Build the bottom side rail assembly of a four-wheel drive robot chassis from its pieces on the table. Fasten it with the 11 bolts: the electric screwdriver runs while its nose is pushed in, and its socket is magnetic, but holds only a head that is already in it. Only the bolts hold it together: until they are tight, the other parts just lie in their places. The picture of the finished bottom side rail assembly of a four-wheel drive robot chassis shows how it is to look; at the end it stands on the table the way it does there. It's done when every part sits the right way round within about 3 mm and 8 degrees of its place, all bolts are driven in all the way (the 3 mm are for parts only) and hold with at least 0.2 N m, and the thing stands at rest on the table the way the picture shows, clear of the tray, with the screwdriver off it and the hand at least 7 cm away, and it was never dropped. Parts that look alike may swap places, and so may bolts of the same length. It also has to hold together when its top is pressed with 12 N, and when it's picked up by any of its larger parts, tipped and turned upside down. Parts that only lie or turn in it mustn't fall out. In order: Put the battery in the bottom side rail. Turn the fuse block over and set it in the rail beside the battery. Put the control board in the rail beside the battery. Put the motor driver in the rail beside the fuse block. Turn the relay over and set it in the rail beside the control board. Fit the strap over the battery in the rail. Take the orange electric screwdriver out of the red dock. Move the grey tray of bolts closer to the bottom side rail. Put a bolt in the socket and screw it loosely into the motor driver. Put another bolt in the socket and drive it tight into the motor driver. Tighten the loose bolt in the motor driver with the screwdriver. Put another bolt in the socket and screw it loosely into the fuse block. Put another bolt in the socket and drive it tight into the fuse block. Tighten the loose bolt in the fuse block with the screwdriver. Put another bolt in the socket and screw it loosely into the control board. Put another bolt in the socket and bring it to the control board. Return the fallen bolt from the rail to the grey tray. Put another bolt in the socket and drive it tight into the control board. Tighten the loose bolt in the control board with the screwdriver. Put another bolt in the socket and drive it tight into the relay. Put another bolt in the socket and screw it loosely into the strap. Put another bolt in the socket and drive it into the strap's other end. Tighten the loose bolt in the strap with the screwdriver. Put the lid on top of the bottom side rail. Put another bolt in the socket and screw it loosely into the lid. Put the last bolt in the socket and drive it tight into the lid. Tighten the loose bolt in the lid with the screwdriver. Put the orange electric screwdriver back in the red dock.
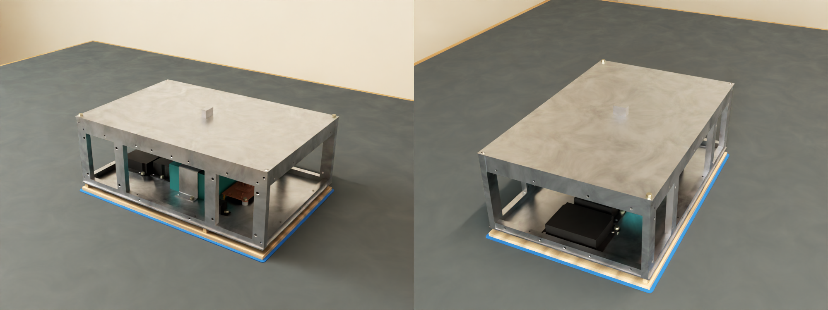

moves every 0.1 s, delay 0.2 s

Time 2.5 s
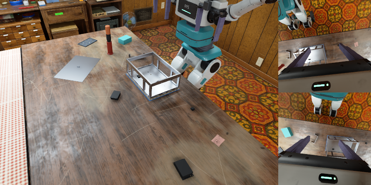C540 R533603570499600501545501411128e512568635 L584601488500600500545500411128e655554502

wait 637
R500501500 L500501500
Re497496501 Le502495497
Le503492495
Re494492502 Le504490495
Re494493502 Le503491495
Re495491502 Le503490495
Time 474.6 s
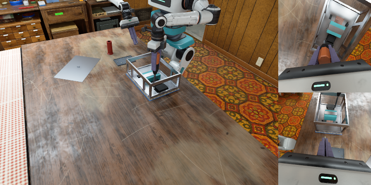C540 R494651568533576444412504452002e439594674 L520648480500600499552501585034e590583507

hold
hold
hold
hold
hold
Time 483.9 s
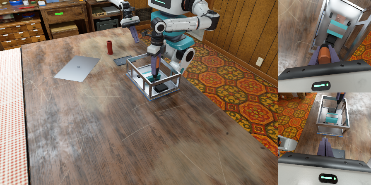C540 R495650569535575443413503451002e439596675 L521653480500600499552501586034e591590507

hold
hold
hold
hold
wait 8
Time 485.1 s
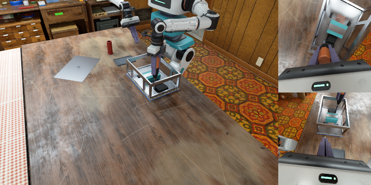C540 R495650569535574443413503451002e439596675 L520653481500600498552501585034e591590507

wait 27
L500506500
L500503500
L500499500
L500495500
L500491500
L501487501
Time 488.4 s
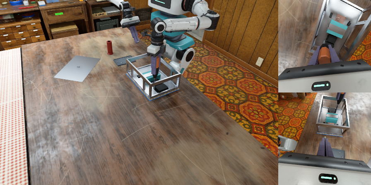C540 R495650569535575443413503451002e439596675 L520652480500600499552501585034e591590507

L501482501
L500480501
L499479500
L499483500
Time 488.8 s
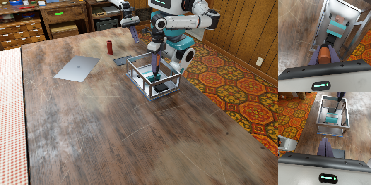C540 R495650569535575443413503451002e439596675 L521648481500600499552501585034e592588507

L499490501
L499495500
hold
hold
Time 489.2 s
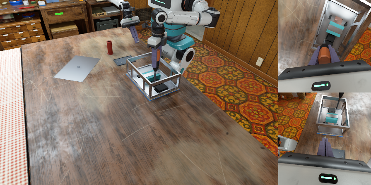C540 R495650569535575443413503451002e439596675 L520641481500600499552501585034e590586507

L500499501
hold
hold
hold
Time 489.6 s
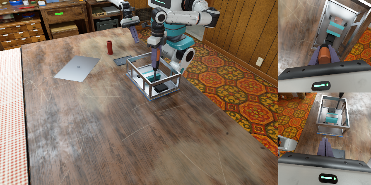C540 R495650569535575443413503451002e439596675 L520641481500600499552501585034e590586507

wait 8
L500496500
L500491500
L500482501
L501473501
L500465504501499500500
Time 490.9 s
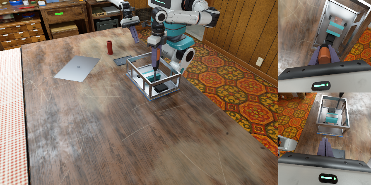C540 R495650569535575443413503451002e439596675 L520640481500600499552501585034e590585507

L498460511503499501500
L494465523505500503500
L492476537508500504500
L491487546510500505500
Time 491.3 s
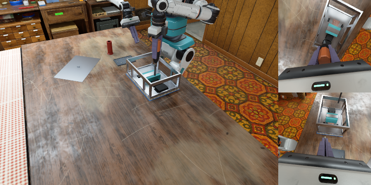C540 R495650569535575443413503451002e439596675 L520624484499600502551499586034e588580508

L490492548511500505500e507501500
L490494549511500505500
L490494549512500505500
L490494550512500506500
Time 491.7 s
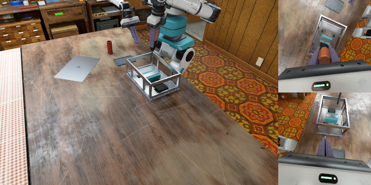C540 R495650569535575443413503451002e439596675 L516619501492599514552492585034e590580508

L489493550512500506500
L488494550511500505500
L486496550511500505500
L488495546511500505500e500503500
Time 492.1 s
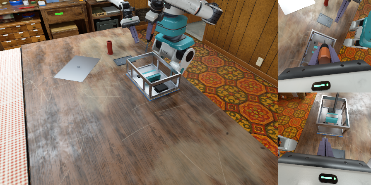C540 R495650569535575443413503451002e439596675 L511616525484593532553481583034e592582507

L491493539510500505500
L493494528507500504500
L495496518505500502500
L497498510
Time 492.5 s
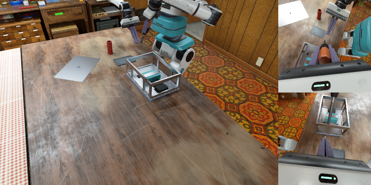C540 R495651569535575443413503451002e439596675 L507615542478588543554474580034e592584507

hold
hold
hold
hold
